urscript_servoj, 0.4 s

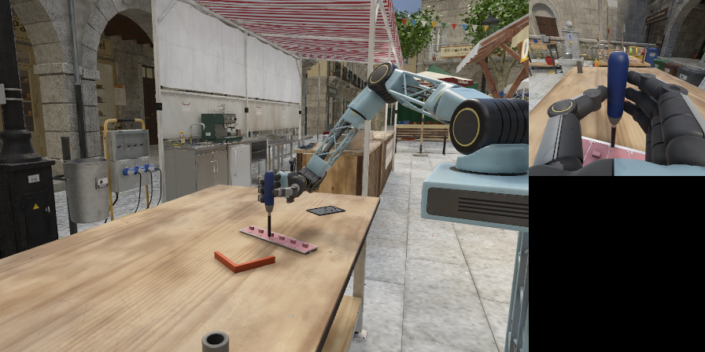R joints 51 69 36 101 47 73 -60, 659 21 935, 5 100 1, 100 -5 1, 25, tips 0 -26 175, 30 23 178, 0 22 177, -30 22 177. Torso joints 513. Base. Camera 82 1012 1177, 51 -84 -16, -86 -52 0
servoj([0.8890, 1.2030, 0.6231, 1.7670, 0.8233, 1.2714, -1.0389])
rq_move(213)
set_thumb([0.000, -0.026, 0.175])
set_index([0.030, 0.023, 0.178])
set_middle([0.000, 0.022, 0.177])
set_ring([-0.030, 0.022, 0.177])
set_torso([0.513])
set_base([0.000, 0.000, 0.0000])

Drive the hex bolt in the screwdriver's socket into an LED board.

servoj([0.8870, 1.2116, 0.6204, 1.7614, 0.8205, 1.2710, -1.0414])
rq_move(238)
set_thumb([0.000, -0.002, 0.165])
set_index([0.030, 0.008, 0.173])
set_middle([0.000, 0.010, 0.173])
set_ring([-0.030, 0.009, 0.173])
set_base([0.000, 0.000, -0.0002])
